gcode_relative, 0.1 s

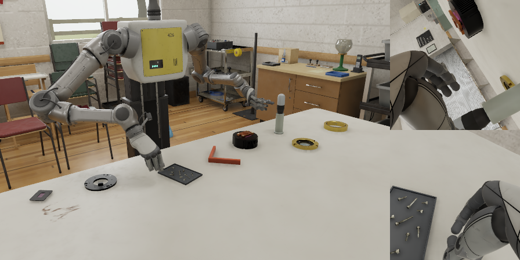R 530 -270 44, 0 24 -97, 100 0 0, 0, tips 18 41 122, 19 62 124, 7 47 80, -11 44 71. L 398 436 136, 93 34 -13, -34 94 1, 61, tips 12 -12 134, 25 -90 135, 6 -89 135, -11 -90 131. Base. Camera 1480 -739 583, -78 52 -35, 56 83 -2

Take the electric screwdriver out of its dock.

T2 G91 G1 X1.8 Y1.8 Z-0.2 A0.1 B-0.3 C-1.0 S61.7
